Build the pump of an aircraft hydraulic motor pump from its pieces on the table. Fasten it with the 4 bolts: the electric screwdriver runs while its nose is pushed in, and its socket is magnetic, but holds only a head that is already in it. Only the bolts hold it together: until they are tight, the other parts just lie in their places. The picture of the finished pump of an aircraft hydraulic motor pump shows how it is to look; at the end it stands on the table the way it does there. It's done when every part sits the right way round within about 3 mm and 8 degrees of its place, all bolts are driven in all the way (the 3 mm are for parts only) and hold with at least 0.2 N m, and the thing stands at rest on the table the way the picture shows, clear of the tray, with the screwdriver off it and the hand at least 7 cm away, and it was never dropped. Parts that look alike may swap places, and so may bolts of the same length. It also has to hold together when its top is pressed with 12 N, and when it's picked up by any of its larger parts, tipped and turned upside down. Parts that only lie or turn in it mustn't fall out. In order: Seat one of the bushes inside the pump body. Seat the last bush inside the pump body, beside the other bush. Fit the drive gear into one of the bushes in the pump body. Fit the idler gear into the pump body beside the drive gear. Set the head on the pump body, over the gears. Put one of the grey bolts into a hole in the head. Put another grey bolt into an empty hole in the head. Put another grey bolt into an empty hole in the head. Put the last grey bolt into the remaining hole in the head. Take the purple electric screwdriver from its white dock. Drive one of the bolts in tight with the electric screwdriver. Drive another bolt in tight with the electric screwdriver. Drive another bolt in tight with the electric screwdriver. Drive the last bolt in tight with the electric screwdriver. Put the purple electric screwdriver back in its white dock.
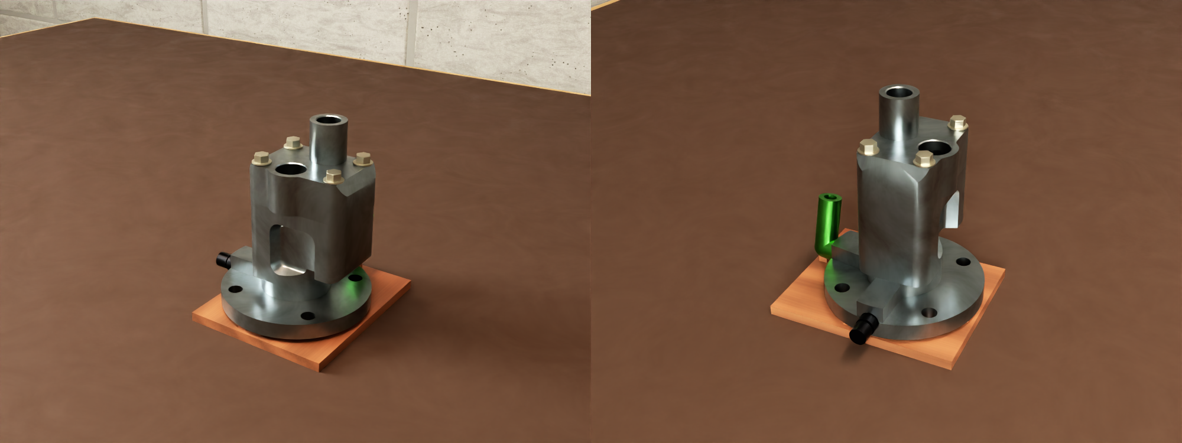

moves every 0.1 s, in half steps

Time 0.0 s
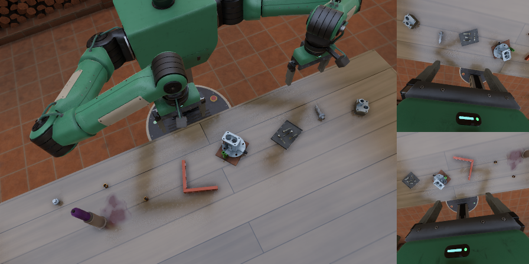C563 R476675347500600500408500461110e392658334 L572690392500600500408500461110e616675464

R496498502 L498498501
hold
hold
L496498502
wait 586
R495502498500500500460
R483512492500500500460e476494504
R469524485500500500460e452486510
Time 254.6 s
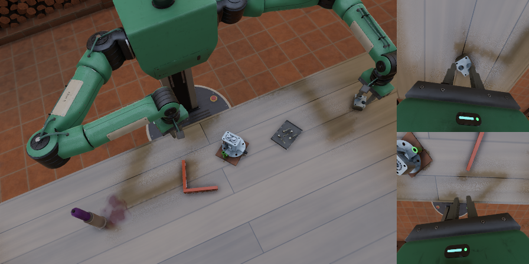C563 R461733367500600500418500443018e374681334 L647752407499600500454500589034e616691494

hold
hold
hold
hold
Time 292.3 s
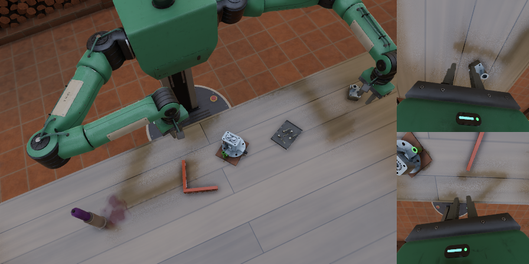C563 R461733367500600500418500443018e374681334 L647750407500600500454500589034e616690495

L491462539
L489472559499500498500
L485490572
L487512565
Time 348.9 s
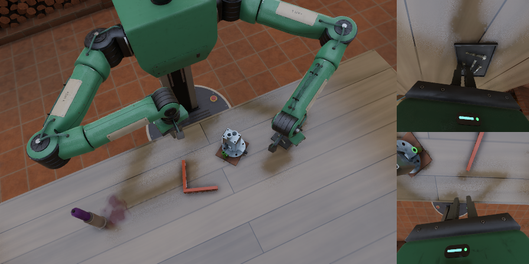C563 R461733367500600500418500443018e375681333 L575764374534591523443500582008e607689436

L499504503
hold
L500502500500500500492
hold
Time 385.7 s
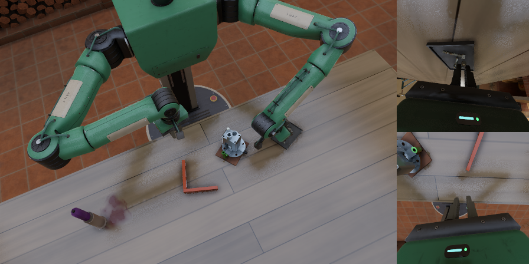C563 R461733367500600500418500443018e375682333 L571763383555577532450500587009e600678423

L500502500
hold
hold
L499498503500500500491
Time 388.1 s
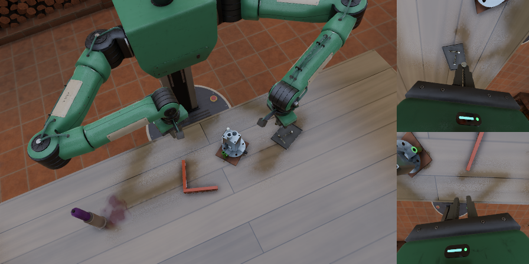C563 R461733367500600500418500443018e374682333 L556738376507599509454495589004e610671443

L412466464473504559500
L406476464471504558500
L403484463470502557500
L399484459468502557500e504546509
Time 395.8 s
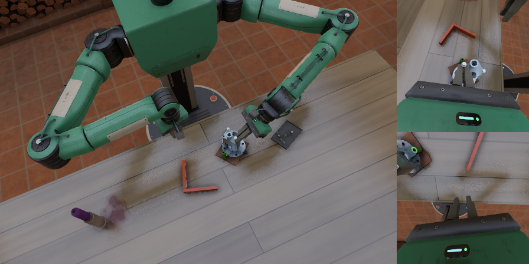C563 R461733367500600500418500443018e375681333 L516736360435570472461500592004e612690446

hold
L498500501
hold
L501500502
L500500504
hold
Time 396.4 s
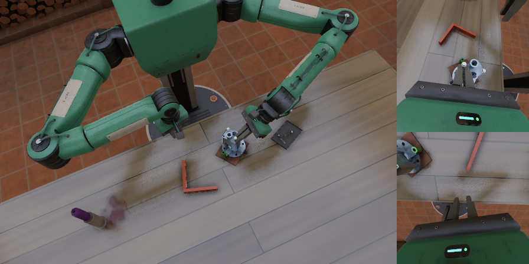C563 R461733367500600500418500443018e375681333 L516736360435570472461500592004e612690447

L497498503
L494498502
hold
L496498502
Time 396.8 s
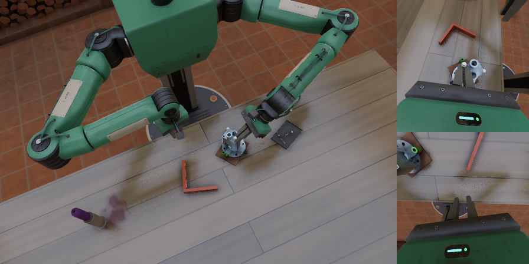C563 R461733367500600500418500443018e375681333 L516736360435571472460500592004e611690446

hold
L497498499
L498500501
hold
L499502503
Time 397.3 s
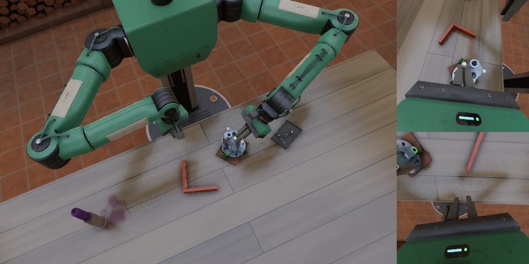C563 R461733367500600500418500443018e375681333 L516737360435571472461500592004e611690446

L498504501
L498506501
L498504501500500500514
L498502501500500500511
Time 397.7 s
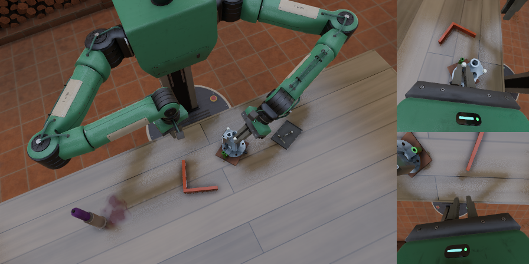C563 R461733367500600500418500443018e375681333 L516738360435571472461500592017e611691446

hold
hold
hold
hold
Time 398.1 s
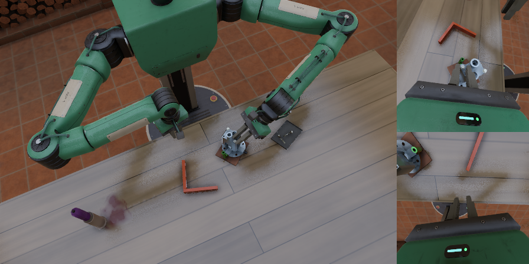C563 R461733367500600500418500443018e375681333 L516738360435571472461499592015e611691446

hold
hold
hold
hold
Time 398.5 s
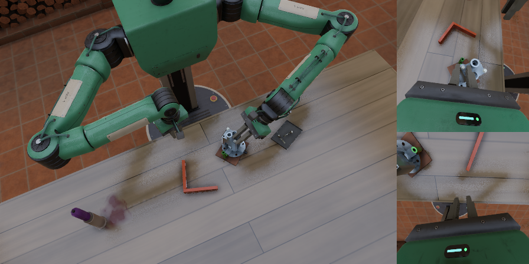C563 R461733367500600500418500443018e375681333 L516738360435571472461500592015e611691446

hold
hold
hold
hold
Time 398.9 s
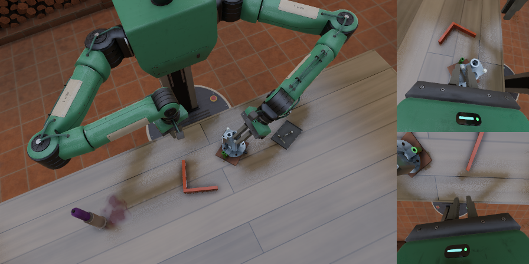C563 R461733367500600500418500443018e375681333 L516738360435571472461500592015e611691446

hold
hold
hold
hold
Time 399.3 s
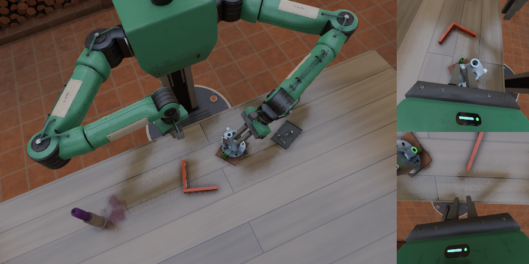C563 R461733367500600500418500443018e375681333 L516738360435571472461500592015e611691446

hold
hold
hold
hold
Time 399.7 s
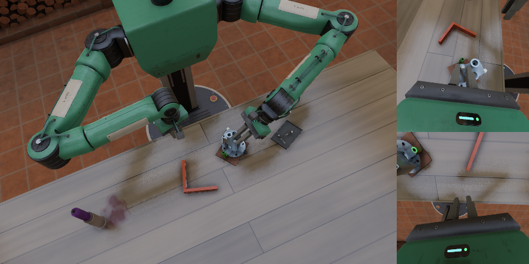C563 R461733367500600500418500443018e375681333 L516738360435571472461500592015e611691446

hold
hold
hold
hold
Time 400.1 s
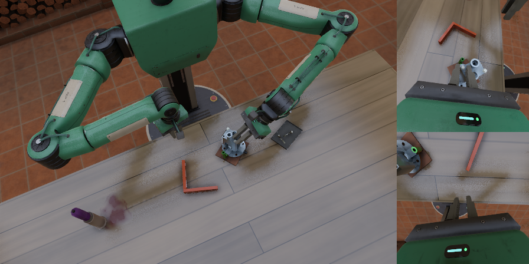C563 R461733367500600500418500443018e375681333 L516738360435571472461500592015e611691446

hold
hold
hold
hold
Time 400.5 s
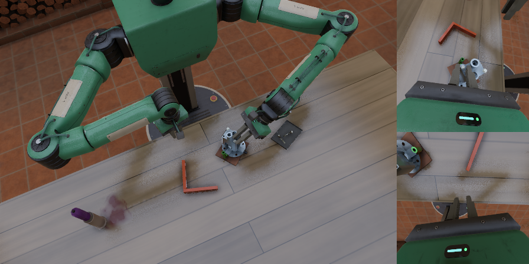C563 R461733367500600500418500443018e375681333 L516738360435571472461500592015e611691446

hold
hold
hold
hold
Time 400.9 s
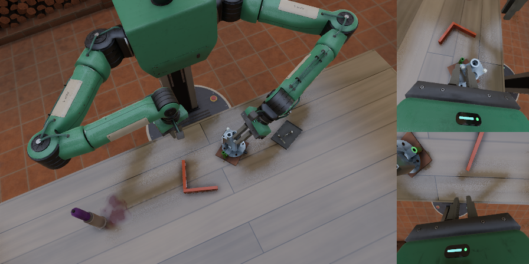C563 R461733367500600500418500443018e375681333 L516738360435571472461500592015e611691446

hold
hold
hold
hold
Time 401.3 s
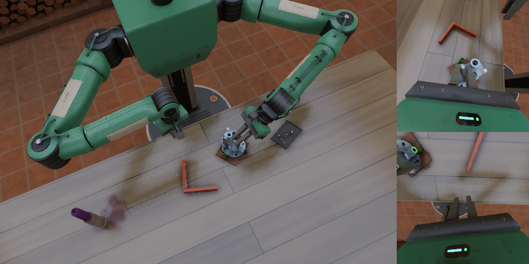C563 R461733367500600500418500443018e375681333 L516738360435571472461500592015e611691446

hold
hold
hold
hold
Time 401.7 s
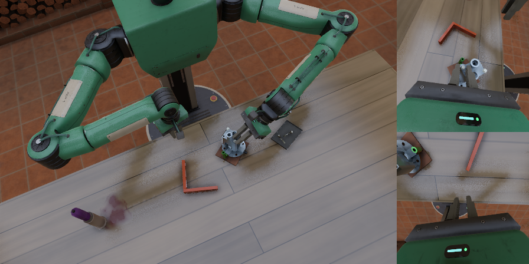C563 R461733367500600500418500443018e375681333 L516738360435571472461500592015e611691446

hold
hold
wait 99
R495498493 L499490503
R488498481 L499474503
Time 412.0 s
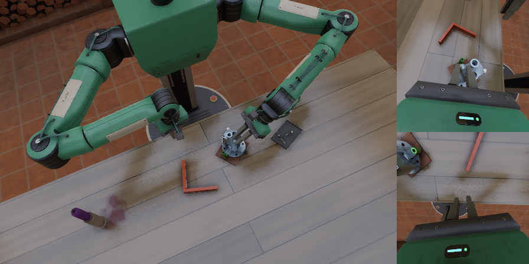C563 R460733366500600500418500443018e374681334 L516737360435570472461500592015e611691446

R478500464 L514462507
R465502445 L539458516
R456498428 L569466523498498501495
R447492418 L592484530499498503500e520494581
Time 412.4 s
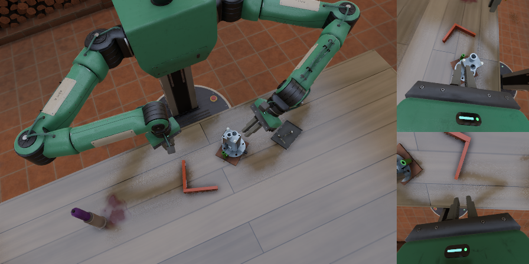C563 R453733353500600501418501443018e363682337 L526730363435570471460500592009e614688454

R446492416 L602502534499496503500
R452496420 L602514534497496503500
R462500433 L600520531497498503500
R471500454 L602522530500498504500
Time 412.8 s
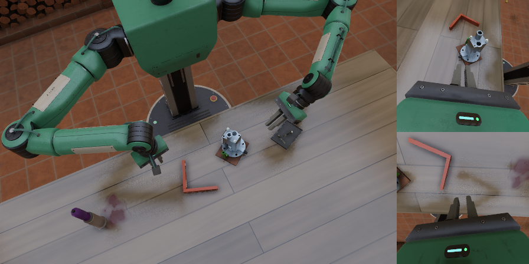C563 R444733338500600501418501443018e351682343 L545732369434568469458500591009e617689473

R483500475 L596532530499496503500
R492500491 L588548532499496503500e500502550
L573566527499496503500
L557580521499498503500
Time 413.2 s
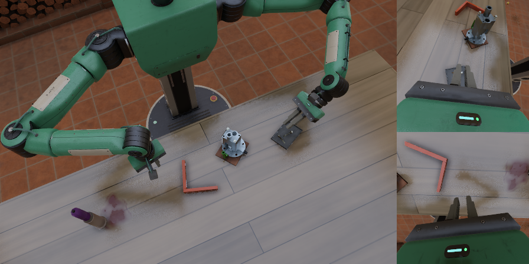C563 R442733335500600500418500443018e350683344 L566744376433566466455500589009e617690484

L538582516498498501500
L519572509498498501500
L506552504
L499530503
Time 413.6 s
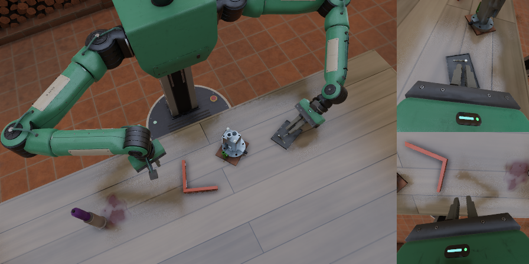C563 R442733335500600500418500443018e350683344 L570758377432565465455500589009e616695485

L499514503
L498506501
hold
L498500501
hold
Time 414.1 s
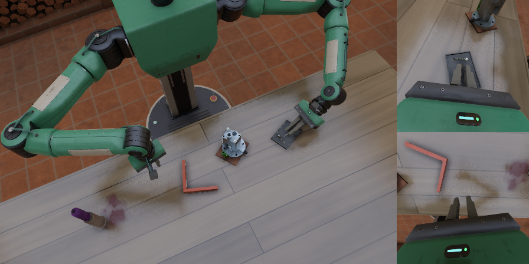C563 R442733335500600500418500443018e350683344 L570760377433565465455500589009e616695485

hold
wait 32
L500504500
L500514500
L498514501
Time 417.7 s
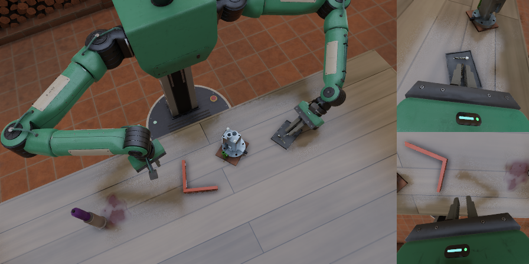C563 R442733335500600500418500443018e350683344 L570762377433565465455500589009e616696484

L499508503
L501504502
L500502500
hold
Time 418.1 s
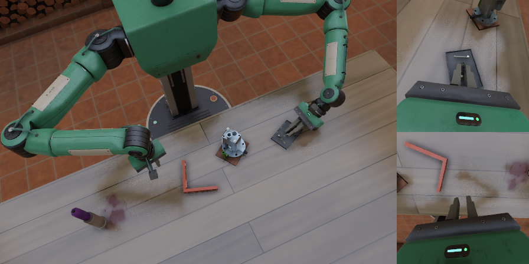C563 R442733335500600500418500443018e350683344 L570763377433565465455500589009e616697484

hold
L498498501500502500491
hold
L498498501500500500500
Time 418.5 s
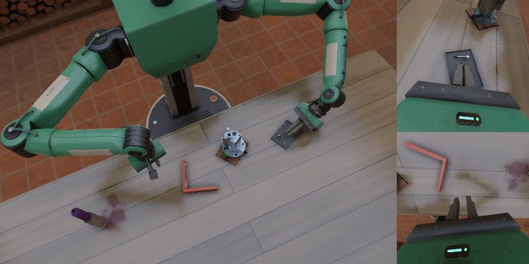C563 R442733335500600500418500443018e350683344 L570763377432565466455500589004e616697484

L499498503
hold
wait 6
L498496501
L500482500e501490497
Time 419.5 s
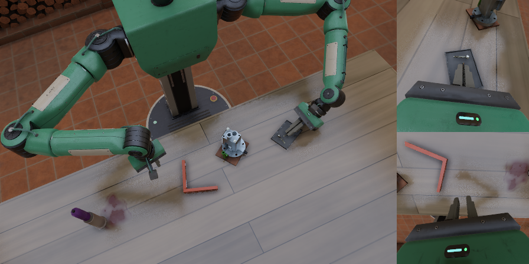C563 R442733335500600500418500443018e350683344 L570763377432565466455500589004e616697484

L502464499499500498500
L500442500496502491500
L497424499493506483500
L495406498487508475500
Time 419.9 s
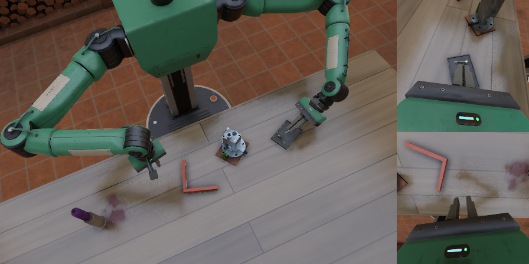C563 R442733335500600500418500443018e350682344 L570755377435567465456504590004e616692486

L490400498485508471500
L482398499486510467500
L478398499487512464500e503466492
L472400495486514463500
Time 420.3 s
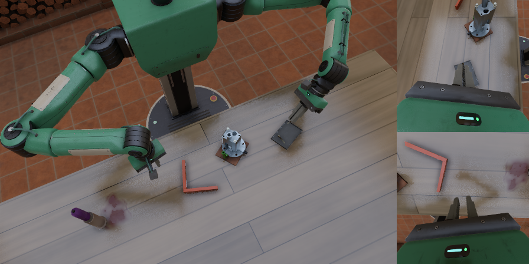C563 R442733335500600500418500443018e350682344 L567731376451578462467524591004e617685488

L464404492487516460500
L449412494488516457500
L439416494490518456500
L427424492492518456500e497458408
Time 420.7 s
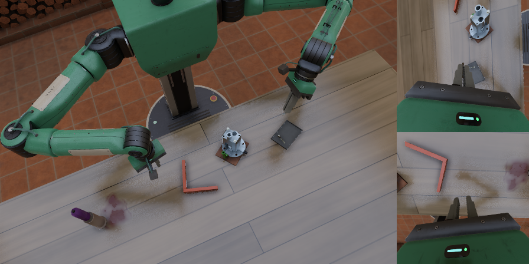C563 R442733335500600500418500443018e350682344 L558712375472587459488539591004e617679478

L420436487493520455500
L410458484498520455500
L403476483500520454500e463446355
L400490485500520454500
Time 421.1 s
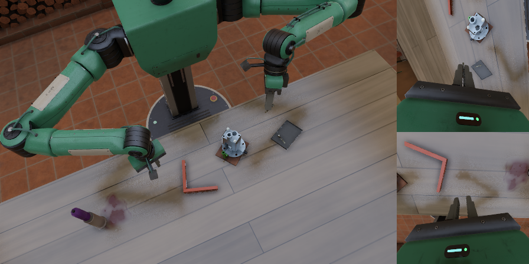C563 R442733335500600500418500443018e350682344 L540703371495591459515541590004e613669452

L399500487502520455500
L400512491505520456500
L404524494506520458500e403450361
L411540495507518462500
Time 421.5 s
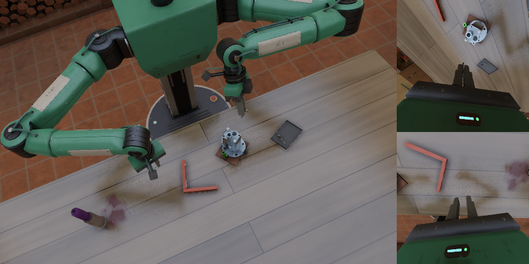C563 R442733334500600500418500443018e350682344 L519705369519590461540530587004e596657421

L422556497510516463500
L440578498511516465500e397492408
L458588499511514469500e404486429
L477586501509512474500
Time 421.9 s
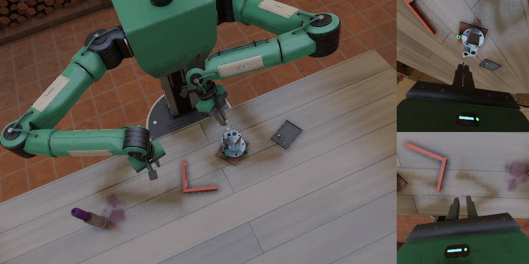C563 R442733334500600500418500443018e350682344 L506718367536586464553513584004e574653400

L489578505508510479500
L497562503505506487500
L499540498502502495500
L500522500
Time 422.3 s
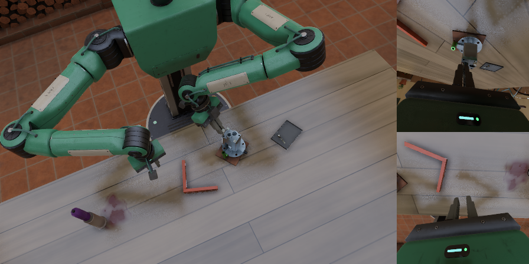C563 R442733334500600500418500443018e350682344 L503734367546582466559501581004e566659393

L501510502500500500500
hold
hold
hold
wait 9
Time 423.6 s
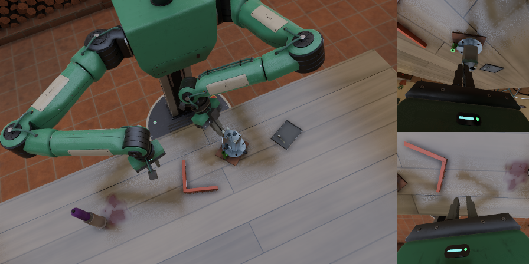C563 R442733334500600500418500443018e350682344 L503736367546582466559501581004e565660393

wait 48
L503500503
L503500503501500497500
hold
hold
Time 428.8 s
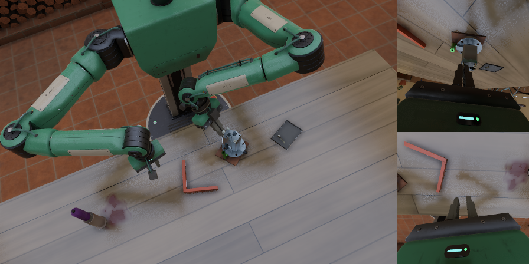C563 R442733334500600500418500443018e350682344 L504736367547582466559500581004e565660393

L502502504
L501502502
hold
hold
L503498503
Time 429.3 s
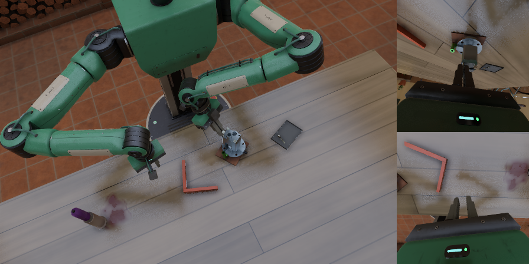C563 R442733334500600500418500443018e350682344 L504736367547582466559499581004e565660393

L503500503
L502500504
L500500504
L500500504
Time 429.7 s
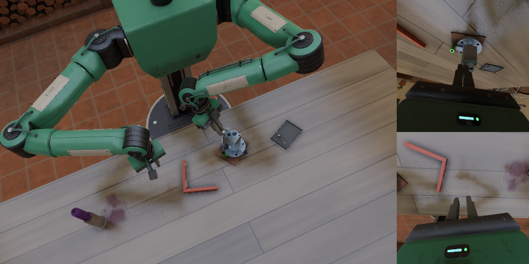C563 R442733335500600500418500443018e350682344 L504736367547582466559500581004e565660393

L499500503
L500500500
hold
hold
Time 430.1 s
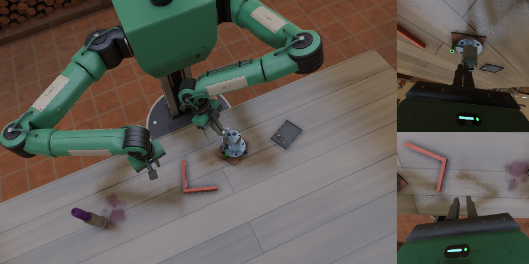C563 R442733335500600500418500443018e350682344 L504737367547582466559499581004e565660393

hold
hold
L501500502
L501504502
L502506504
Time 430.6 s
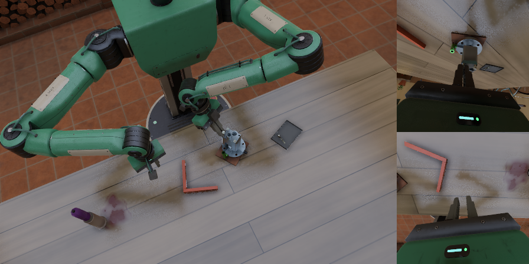C563 R442733335500600500418500443018e350682344 L504737367547582466559499581004e565660392

L502506504498500501515
L501504502498500501511
L501500502500500500500
hold
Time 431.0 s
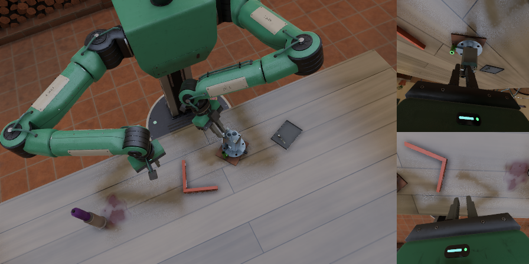C563 R442733335500600500418500443018e350682344 L504738367547582466559500581015e565661392

hold
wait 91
L501490502
L501474502
L507454501500502500500e511468515
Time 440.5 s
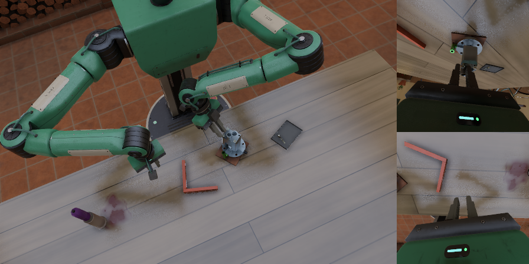C563 R442733334500600500418500443018e350682344 L504736367547582466559500581015e565660393

L519440503500504500495
L544440505498506501500
L571454508498510501500
L591472508497512499500
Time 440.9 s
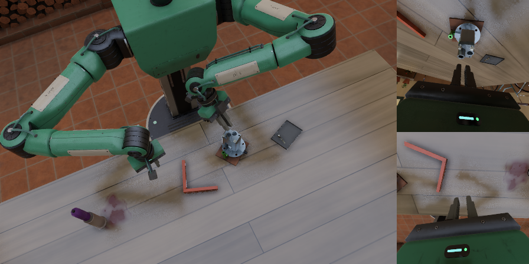C563 R442733335500600500418500443018e350682344 L512725367545582463563501578009e575652402

L599486507499514498500
L602498508499514498500
L605506511497514497500e588508601
L601516513497516497500
